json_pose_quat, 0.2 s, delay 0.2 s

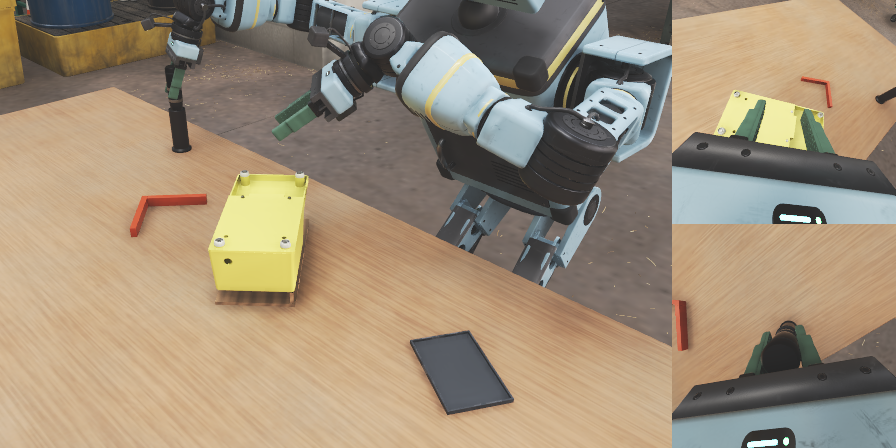R 393 -650 149, 32 -13 -94, -37 -93 0, 32. L 531 -87 265, 57 -57 -59, -71 -71 0, 50. Base. Camera 1160 668 656, -61 -61 -51, -71 70 0
{"right": {"position": [0.393, -0.650, 0.149], "rotation": [0.036, 0.966, -0.187, 0.174], "gripper": 0.032}, "left": {"position": [0.531, -0.087, 0.265], "rotation": [0.172, 0.825, -0.340, 0.418], "gripper": 0.050}, "base": [0.000, 0.000, 0.000]}

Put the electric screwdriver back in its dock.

{"right": {"rotation": [0.037, 0.965, -0.191, 0.174], "gripper": 0.062}, "left": {"rotation": [0.172, 0.824, -0.341, 0.418]}}
